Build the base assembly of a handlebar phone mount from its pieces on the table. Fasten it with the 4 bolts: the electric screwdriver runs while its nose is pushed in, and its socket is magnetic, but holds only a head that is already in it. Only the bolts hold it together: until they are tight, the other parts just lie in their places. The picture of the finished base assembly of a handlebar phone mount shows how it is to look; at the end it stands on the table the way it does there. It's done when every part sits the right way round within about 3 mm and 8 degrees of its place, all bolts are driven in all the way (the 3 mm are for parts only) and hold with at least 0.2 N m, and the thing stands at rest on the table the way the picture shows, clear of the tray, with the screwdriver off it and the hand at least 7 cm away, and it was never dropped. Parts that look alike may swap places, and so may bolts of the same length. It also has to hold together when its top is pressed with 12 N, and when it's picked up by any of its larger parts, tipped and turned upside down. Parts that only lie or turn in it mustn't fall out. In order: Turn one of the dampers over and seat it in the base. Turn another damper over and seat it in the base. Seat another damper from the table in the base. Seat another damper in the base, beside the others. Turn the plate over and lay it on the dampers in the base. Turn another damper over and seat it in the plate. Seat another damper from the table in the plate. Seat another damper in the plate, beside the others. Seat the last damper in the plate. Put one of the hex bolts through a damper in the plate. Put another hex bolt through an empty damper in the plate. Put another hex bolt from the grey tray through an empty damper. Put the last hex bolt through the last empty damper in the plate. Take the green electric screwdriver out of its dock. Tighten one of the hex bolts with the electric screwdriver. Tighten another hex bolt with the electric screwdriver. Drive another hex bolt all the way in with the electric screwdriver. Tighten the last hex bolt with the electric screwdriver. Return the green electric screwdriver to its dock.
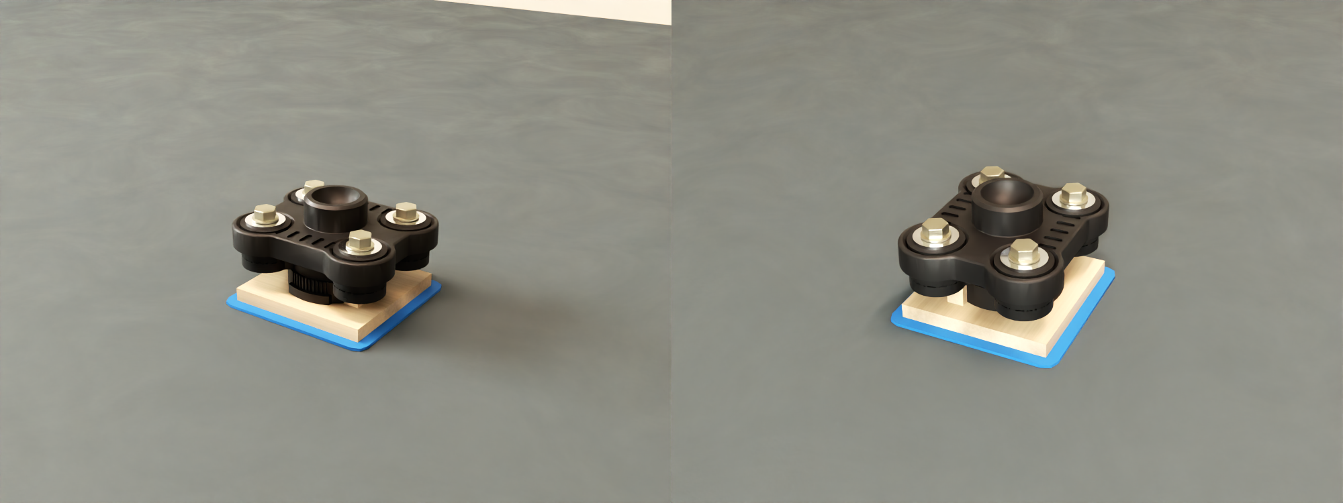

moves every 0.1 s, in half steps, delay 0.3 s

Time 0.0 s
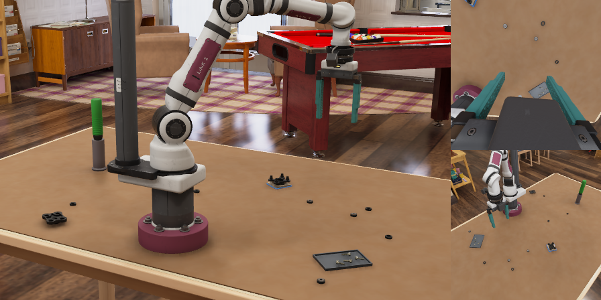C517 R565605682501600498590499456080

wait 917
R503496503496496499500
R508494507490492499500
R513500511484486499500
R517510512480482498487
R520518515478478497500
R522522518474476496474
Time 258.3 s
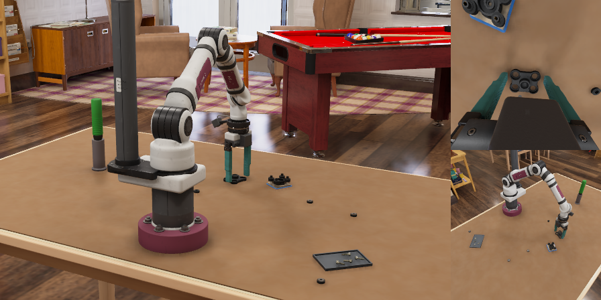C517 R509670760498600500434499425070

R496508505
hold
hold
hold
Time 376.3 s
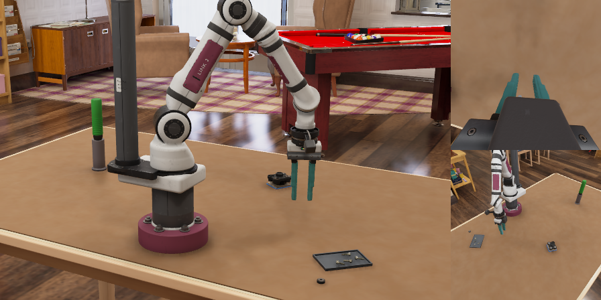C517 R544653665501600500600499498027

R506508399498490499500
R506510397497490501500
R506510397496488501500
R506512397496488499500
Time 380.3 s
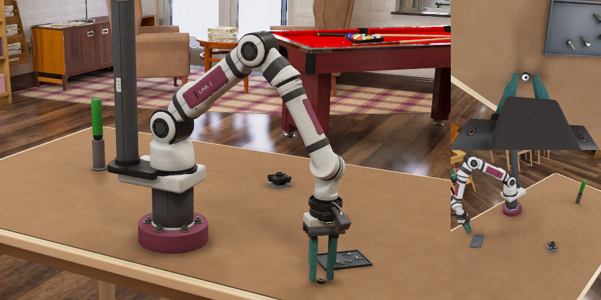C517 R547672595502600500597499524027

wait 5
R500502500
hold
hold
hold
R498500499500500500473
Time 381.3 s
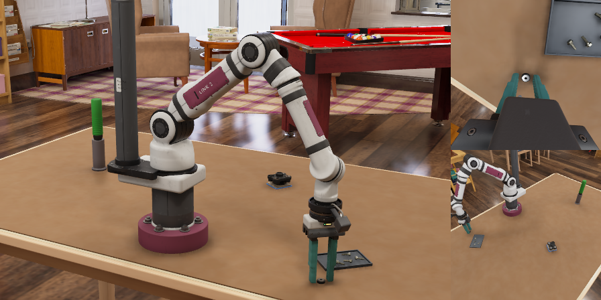C517 R547673595502600500597499524027

hold
R500500500
hold
hold
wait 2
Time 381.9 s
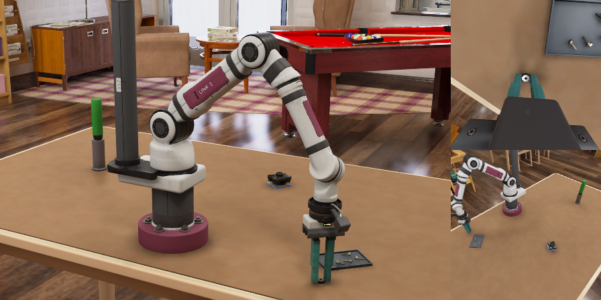C517 R547673595502600500597499524017

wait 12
R499486502
R500470506500498500500
R500458527498494499500
R500454551498490499500
R500458571500486500500
R499464588500484500500
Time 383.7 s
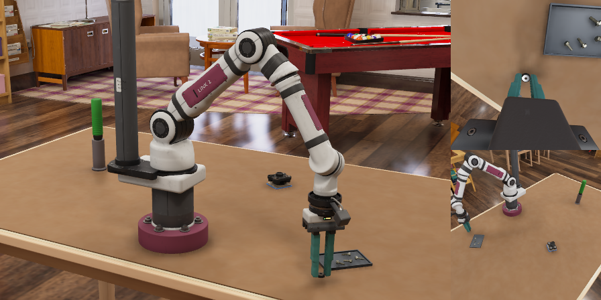C517 R547669596502600499597498525016

R496470596501482498500
R498474596501482498500
R497478598500482500500
R494482601500480500500
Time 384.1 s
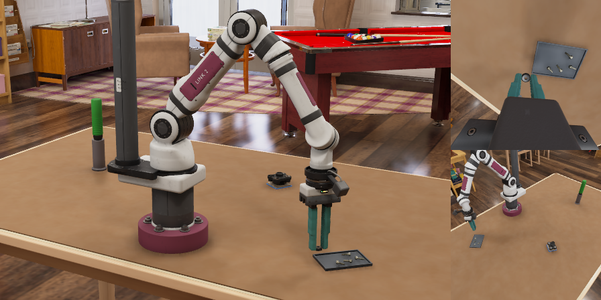C517 R547660612503600497594498535016

R494486603501480498500
R496488604503480499500
R494490603503480499500
R492490603501480498500
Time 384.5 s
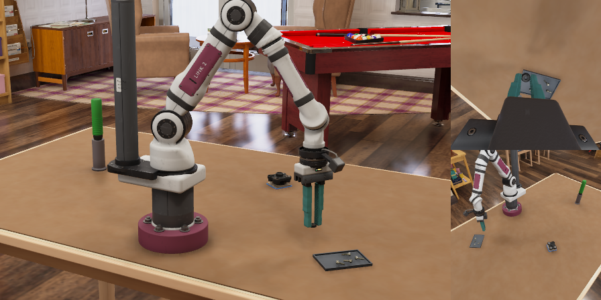C517 R546655633505600495588498548016

R489492604501480498500
R488492601501480498500
R488494601503480499500
R488496601503480499500
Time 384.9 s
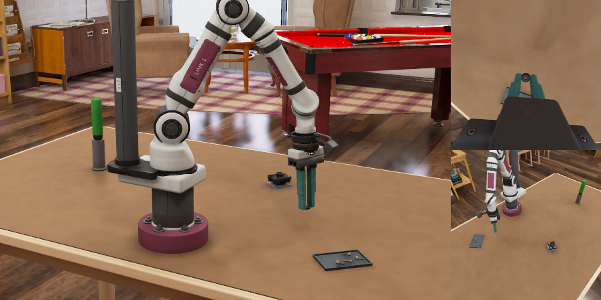C517 R545653655507600494580498560016

R488498601501480498500
R486500601501480498500
R486502601503480499500
R487502603503480499500
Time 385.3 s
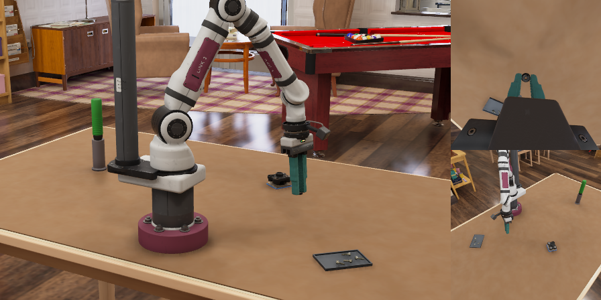C517 R542652676510599494570497571016

R485502603500480500500
R484502602500480500500
R484502600501480498500
R484504600501480498500
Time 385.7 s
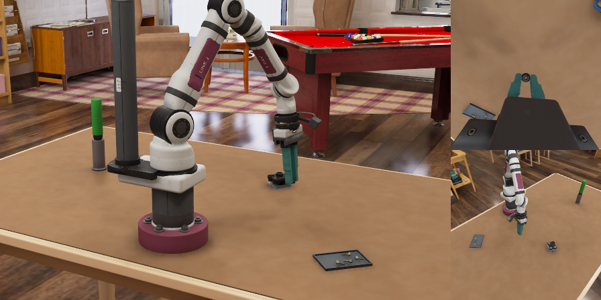C517 R539652699512599494557498582016

R484508600501480498500
R482510599501480498500
R482514599501480498500
R483516598501480498500
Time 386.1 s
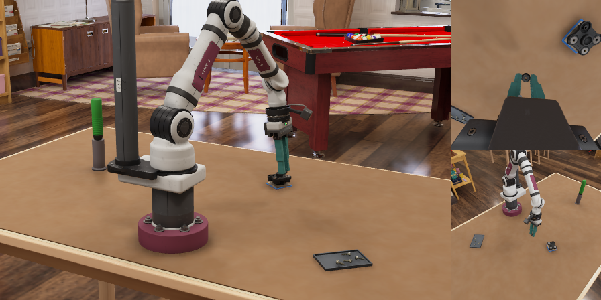C517 R536652718514599494546499589016

R483520589501482498500
R483524579501484498500
R486528563503486499500
R490530545503490499500
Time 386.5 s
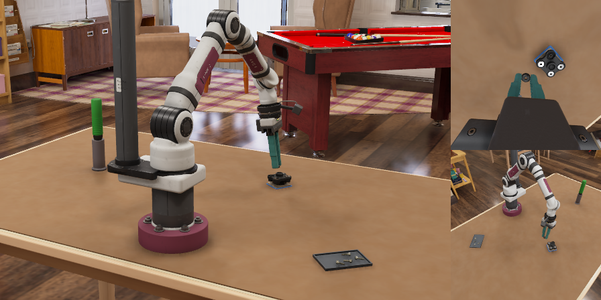C517 R532655738517598495533500594016

R496530526
R500526513
R501516504
R500506500500498500500
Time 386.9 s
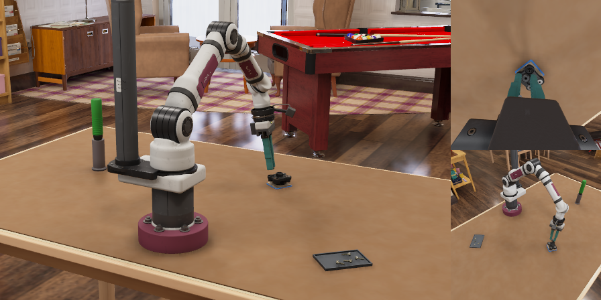C517 R530661749518598496525499597016

hold
R500500500500500500500
hold
hold
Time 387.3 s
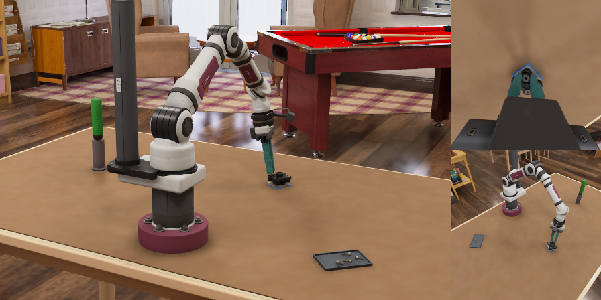C517 R530664750518598496525499597016

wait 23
R499502502
R501506503
R501508503
R502508501
R500506500
hold
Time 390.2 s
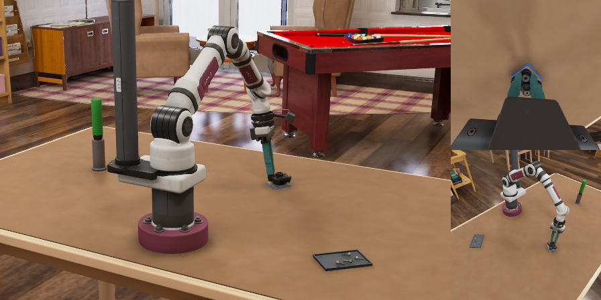C517 R530665751518598496525499597016

hold
R500502500
hold
R503502499501500504500
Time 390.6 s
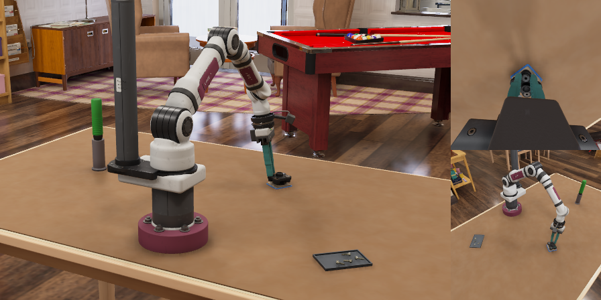C517 R530666751518598496525499597016

R503502499503500511500
R503502499505500516500
R503502499506500521500
R502502501504500520500
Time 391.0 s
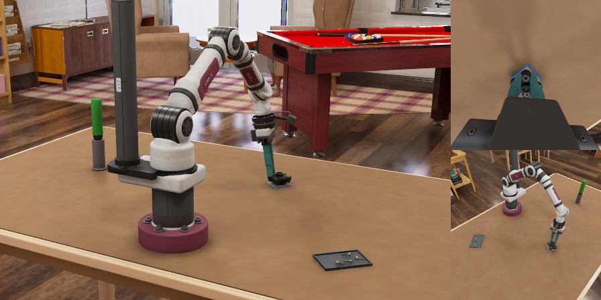C517 R530666751514599497525499597016

R500502500503500511500
R498502499
R498504499
R499504502
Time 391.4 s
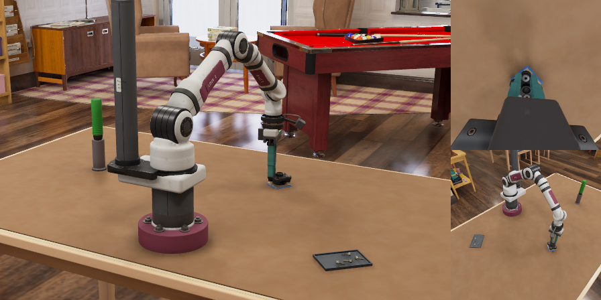C517 R531666751501600500525500597016

hold
R500504500
hold
R500502500
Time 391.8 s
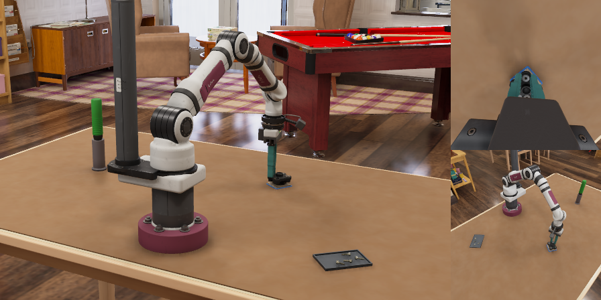C517 R530667751501600501525499597016

hold
hold
hold
hold
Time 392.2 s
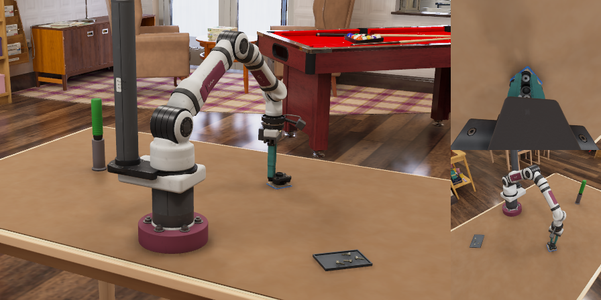C517 R530667751501600501525499597016

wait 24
R500502500500500500514
R500502500500500500505
hold
hold
hold
hold
hold
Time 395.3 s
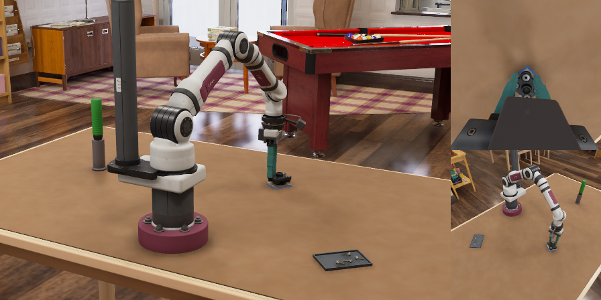C517 R531667751501600501525499597024

hold
hold
hold
hold
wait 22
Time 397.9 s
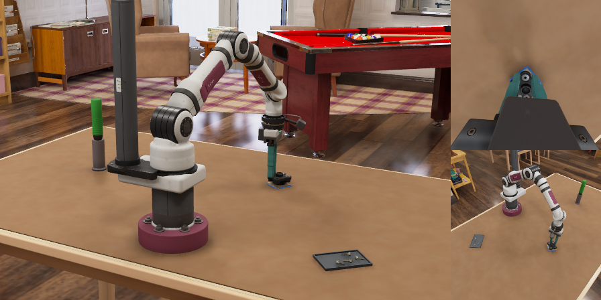C517 R531667751501600501525499597022

hold
hold
hold
hold
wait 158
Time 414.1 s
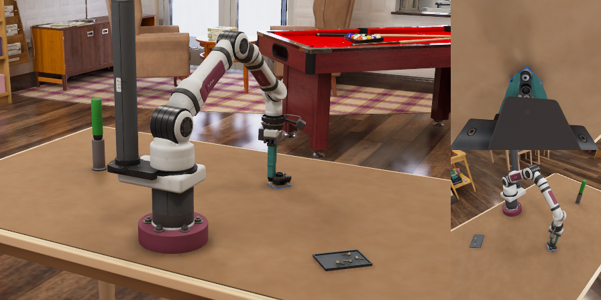C517 R531667751501600501525499597022

hold
hold
hold
hold
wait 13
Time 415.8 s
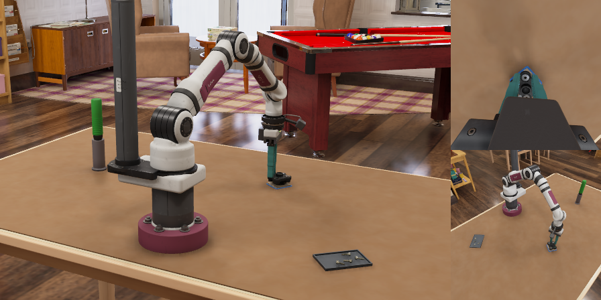C517 R531667751501600501525499597022

hold
R498500499
R499486497499502502500
R500470494499504502500
R505464478500514500500
R508466463500526500493
R511472453500532500500
R512478449498536499500
R511484447497538501500
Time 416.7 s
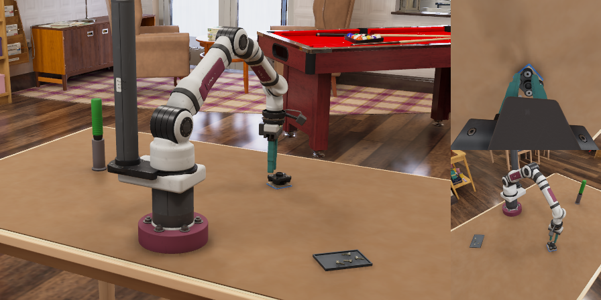C517 R531662749500600501529499596021

R510486444497538501500
R512488443498538499500
R514492446498538499500
R513492447498538499500
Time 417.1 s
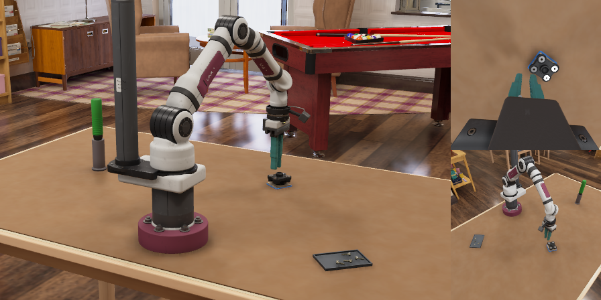C517 R533657738501600501553499585014

R511492447497536501500
R511494447497536501500
R512494445498538499500
R512496443498538499500
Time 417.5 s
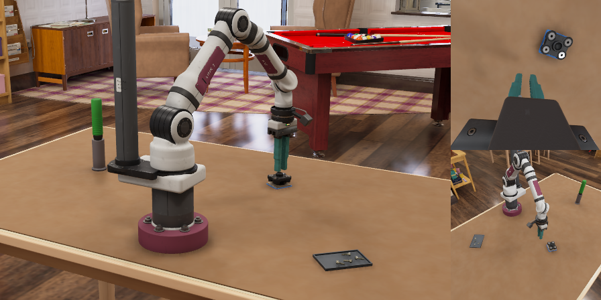C517 R535654726501600501577498564014

R512496445498536499500
R512498445498538499500
R512498445498538499500
R512500445497538501500
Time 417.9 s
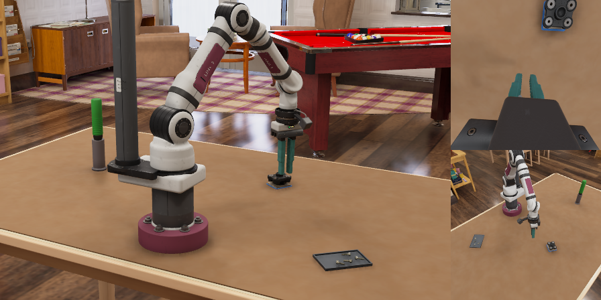C517 R537653716501600501590499544014

R512500445497536501500
R512500445498536499500
R510500444498538499500
R512500445498538499500
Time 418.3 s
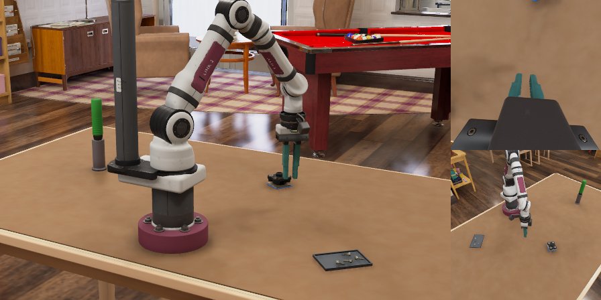C517 R540653704501600500599499513014

R513502447498536499500
R511502447498536499500
R514502446498538499500
R512502445497538501500
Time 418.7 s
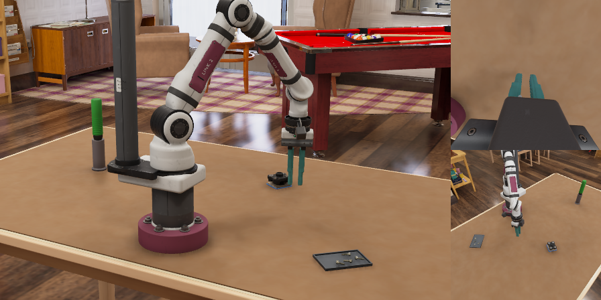C517 R542653694501600500599499489014

R511502447497538501500
R511502447498536499500
R509502446498536499500
R509504446498538499500
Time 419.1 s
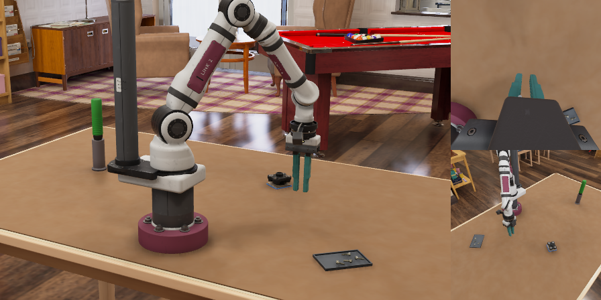C517 R545653683500600499593499462014

R512506445498538499500
R512506445498536499500
R511504447498536499500
R513504447498538499500
